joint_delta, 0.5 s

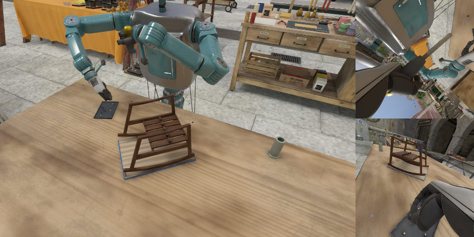R joints 101 53 -113 108 111 -29 -1, 465 -122 67, -32 31 -89, 70 71 0, 0, tips 18 40 106, 19 53 107, 6 45 65. L joints 87 33 -48 96 139 -65 -137, 479 -5 410, 34 -94 -11, 94 33 9, 0, tips 36 -63 103, 20 -35 71, 5 -35 70. Torso joints 219. Base. Camera 1086 590 678, -68 -34 -65, -46 89 1

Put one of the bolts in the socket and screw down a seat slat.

R375466642408732417386500t500502499i500498499m500500500 L525476507457519455504500t499498499i503489485m500489487
